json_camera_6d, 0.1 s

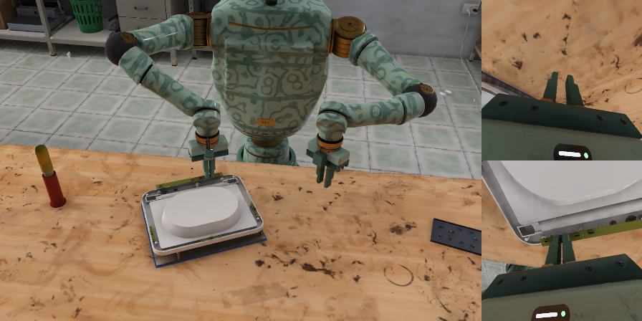R -96 40 1376, 0 80 60, -95 19 -26, 5. L 236 58 1278, 0 80 60, 68 44 -59, 17. Base. Camera 937, 0 -80 -60
{"right": {"position": [-0.096, 0.040, 1.376], "rotation": [0.324, 0.570, -0.755, -0.946, 0.192, -0.261], "gripper": 0.005}, "left": {"position": [0.236, 0.058, 1.278], "rotation": [0.731, -0.410, 0.545, 0.682, 0.438, -0.586], "gripper": 0.017}, "base": [0.000, 0.000, 0.000]}

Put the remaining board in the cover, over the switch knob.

{"right": {"position": [-0.096, 0.042, 1.376], "rotation": [0.324, 0.573, -0.753, -0.946, 0.186, -0.266], "gripper": 0.000}, "left": {"position": [0.236, 0.058, 1.278], "rotation": [0.733, -0.408, 0.544, 0.681, 0.439, -0.587], "gripper": 0.017}, "base": [0.000, 0.000, 0.000]}
